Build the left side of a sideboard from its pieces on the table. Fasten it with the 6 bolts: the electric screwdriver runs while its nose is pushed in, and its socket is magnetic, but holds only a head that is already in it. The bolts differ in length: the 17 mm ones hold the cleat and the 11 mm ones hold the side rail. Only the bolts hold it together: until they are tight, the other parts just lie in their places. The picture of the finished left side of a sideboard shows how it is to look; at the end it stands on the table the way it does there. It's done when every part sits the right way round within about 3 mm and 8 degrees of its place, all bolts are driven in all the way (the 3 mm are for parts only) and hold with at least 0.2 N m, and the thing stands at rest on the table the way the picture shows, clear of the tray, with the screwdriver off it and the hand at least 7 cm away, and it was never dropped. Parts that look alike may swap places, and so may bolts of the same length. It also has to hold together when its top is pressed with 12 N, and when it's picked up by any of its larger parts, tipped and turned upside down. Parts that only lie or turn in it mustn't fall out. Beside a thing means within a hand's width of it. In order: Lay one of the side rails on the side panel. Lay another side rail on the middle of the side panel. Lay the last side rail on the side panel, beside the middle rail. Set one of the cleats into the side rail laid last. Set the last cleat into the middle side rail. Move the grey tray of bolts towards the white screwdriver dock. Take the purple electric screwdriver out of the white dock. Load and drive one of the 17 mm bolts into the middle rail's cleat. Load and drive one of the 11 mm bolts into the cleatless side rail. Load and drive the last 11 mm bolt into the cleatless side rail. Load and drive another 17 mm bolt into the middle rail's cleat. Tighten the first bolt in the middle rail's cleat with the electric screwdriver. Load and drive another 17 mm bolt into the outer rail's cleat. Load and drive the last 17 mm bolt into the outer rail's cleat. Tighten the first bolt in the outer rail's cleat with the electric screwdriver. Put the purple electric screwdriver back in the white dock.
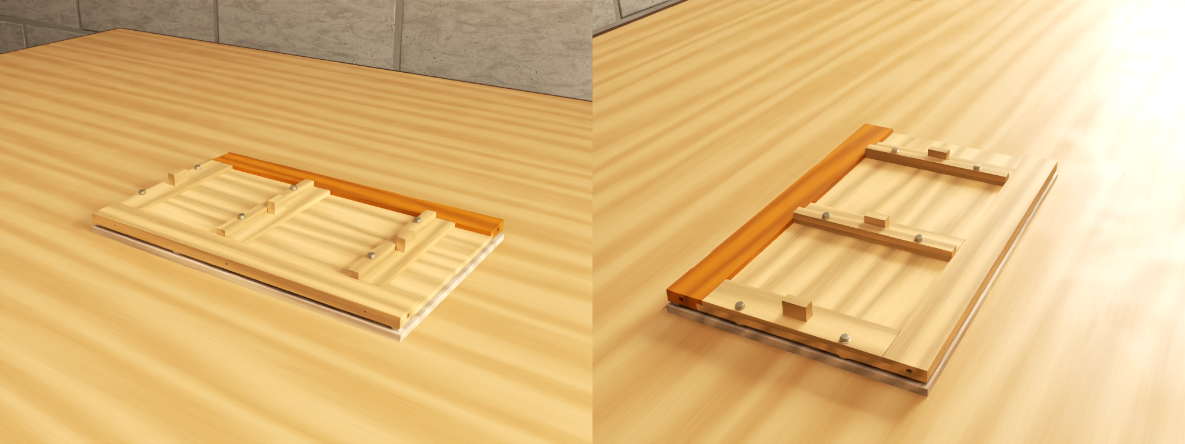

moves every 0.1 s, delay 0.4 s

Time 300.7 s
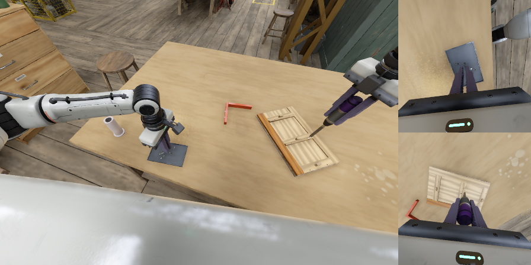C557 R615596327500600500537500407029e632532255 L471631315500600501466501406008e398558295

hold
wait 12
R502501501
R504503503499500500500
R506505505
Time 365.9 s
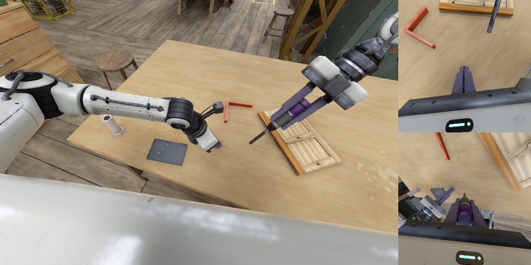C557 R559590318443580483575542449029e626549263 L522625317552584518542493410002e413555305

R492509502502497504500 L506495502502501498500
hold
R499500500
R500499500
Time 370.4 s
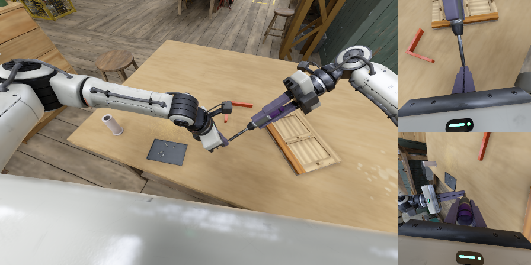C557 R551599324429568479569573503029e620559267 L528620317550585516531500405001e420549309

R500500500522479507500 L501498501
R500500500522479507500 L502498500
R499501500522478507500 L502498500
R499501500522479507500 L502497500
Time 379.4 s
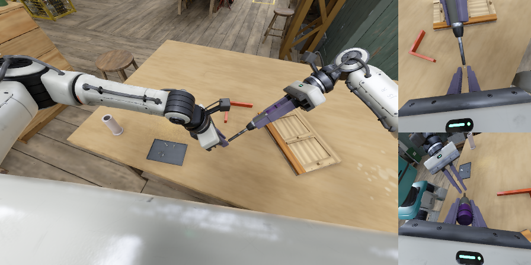C557 R551598324428566478519549585029e618562267 L526616316551585516531500405016e418547309

R538492489493511486500 L480503501491488505500
R538493489493513486500 L477507500491487506500
R538495488494513486500 L475508500491486507500
R537497487494513487500 L473508500492486507500
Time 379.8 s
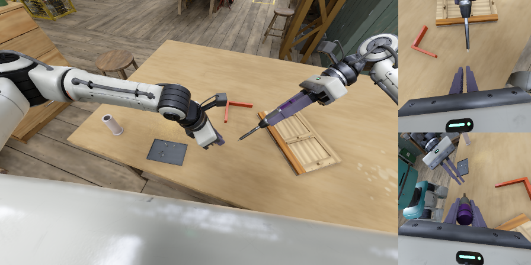C556 R563593322435573481534551579029e624557263 L521613315546587515540495408010e414545308

R537499487494514487500 L472508500492485507500
R536499486495515487500 L472508500492485507500
R536498484496515487500 L473508501493485507500
R536498485497515487500 L473508502494485507500
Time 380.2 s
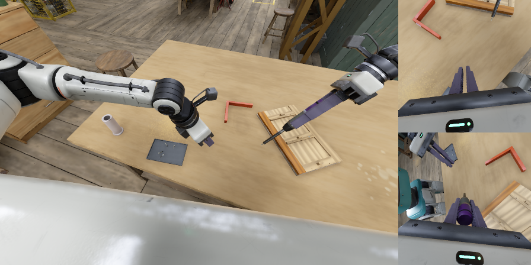C557 R580590316449585485560547565029e630550255 L510616316535593512559488420010e411544307

R534498488497515487500 L472509502494485508500
R533498488498515488500 L472509501495485508500
R533499488499515488500 L473509501495485507500
R534500486499516488500 L475507501496486507500
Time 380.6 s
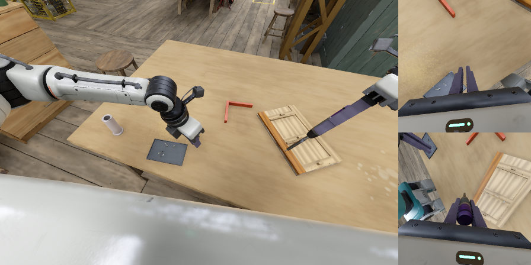C557 R597590310464593490582536545029e635545245 L498620316523597508577487438010e407544305

R535500486500516488500 L477506502497488507500
R534501487501516489500 L480505502497489506500e498496499
R531502488501515490500 L482505501498490505500
R524506490501513491500 L486505500499492504500
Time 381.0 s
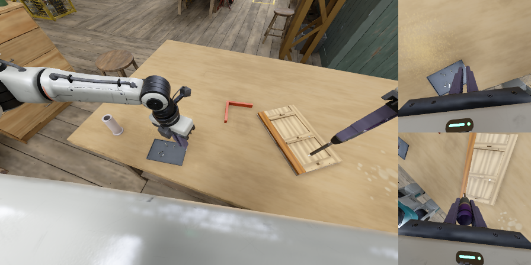C556 R612590304481598495595520523029e638542236 L486624317511599504590492458010e404544303

R516510493501510493500 L490506499499493504500
R508511496501506496500 L494506500499496503500
R502510499501503498500 L498506501499498502500
hold
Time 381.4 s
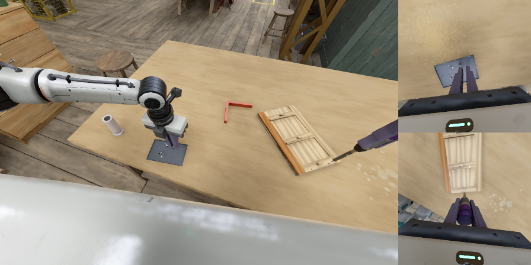C556 R625592299496600500600504500029e640539227 L478627318503600502596498472010e403544302

hold
hold
hold
L500500500
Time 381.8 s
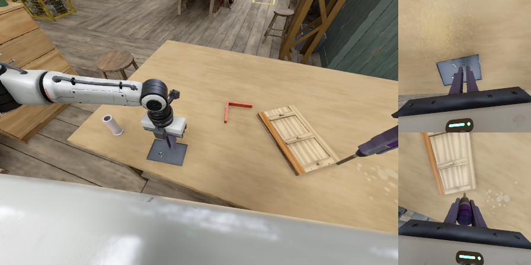C557 R627596298501600501600500494029e640538224 L476629318499600500597501477010e404545303

hold
hold
hold
hold
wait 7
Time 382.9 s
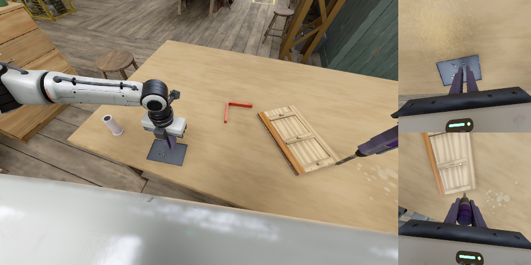C557 R627596298500600501600500494029e640538224 L476629318499600500597501477010e404545303

hold
hold
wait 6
R500501500
R500503503
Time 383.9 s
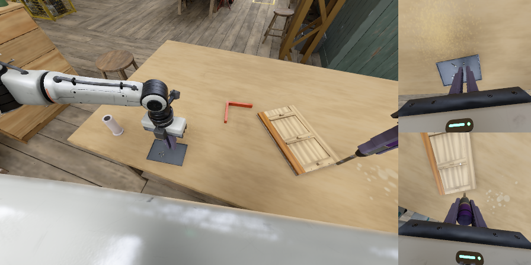C557 R627596298500600501600500494029e640538224 L476629318499600500597501477010e404545303

R501504505
R501505507
R501506506
R501505504
R500504502
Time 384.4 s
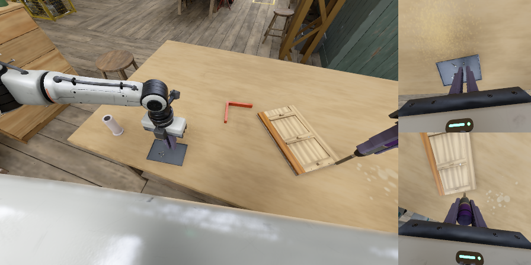C557 R627597299500600501600500494029e640539225 L476629318499600500597501477010e404545303

R500503501
R500502500
R500501500
R500501500
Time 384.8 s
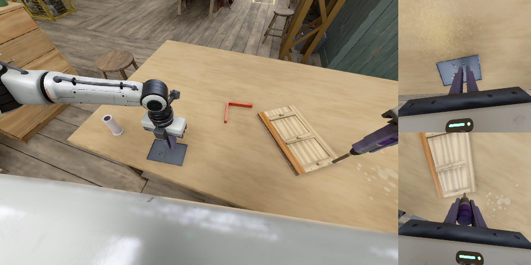C557 R627600301500600501600500494029e640540227 L476629318499600500597501477010e404545303

R500501500
R500501500
R500501500
hold
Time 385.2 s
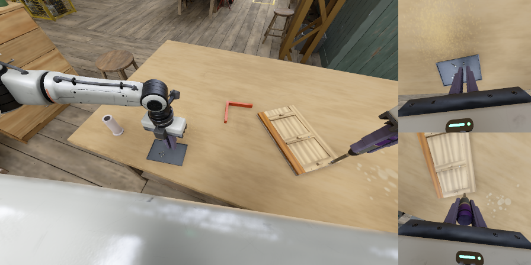C557 R627601301500600501600500494029e640540227 L476629318499600500597501477010e404545303

R500501500
hold
R500501500
R499501500
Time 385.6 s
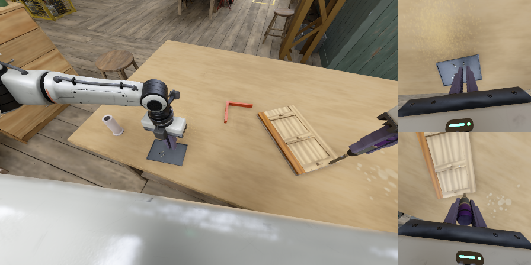C557 R627602301500600501600500494029e640540227 L476629318499600500597501477010e404545303

R499501500
R500501500
hold
hold
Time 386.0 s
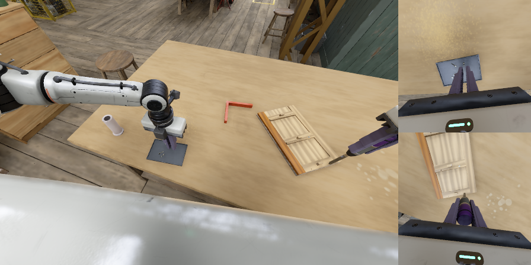C557 R627603301500600501600500494029e640540227 L476629318499600500597501477010e404545303

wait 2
Re499510500
R500501499
R500503499 L500500500
R500505500
R500506500
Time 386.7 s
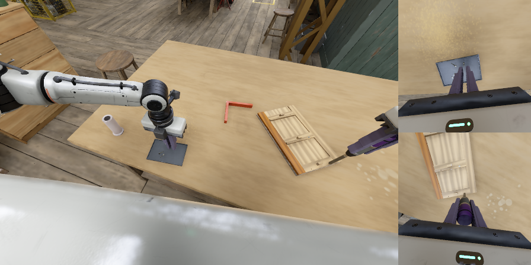C556 R627603301500600501600500494029e639542227 L476629318499600500597501477010e404545303

R500506500
hold
R500506500
R500507500
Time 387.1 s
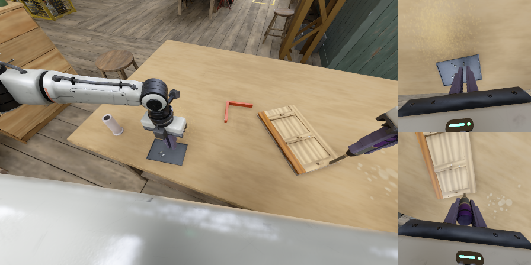C556 R628603302500600502600500494029e640542227 L477629318499600500597501477010e404544303

hold
R500507499
R501507498
R501507499
